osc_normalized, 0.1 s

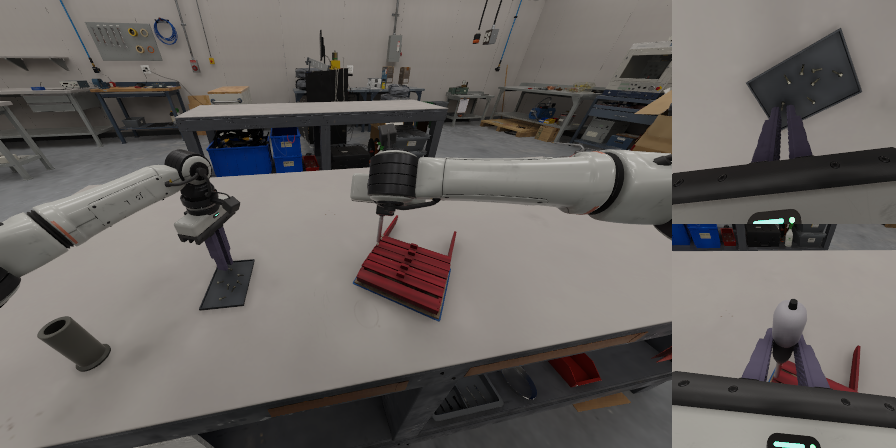R 648 -98 182, 82 -14 -56, -17 -99 0, 30. L 569 308 28, 0 2 -100, -98 19 0, 10. Base. Camera 158 3 447, 82 3 -57, 4 -100 0

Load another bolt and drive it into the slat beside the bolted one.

[0.006, 0.005, 0.000, 0.000, 0.000, 0.000, 0.69, 0.000, 0.000, 0.000, 0.000, 0.000, 0.000, 0.84, 0.000, 0.000, 0.000]
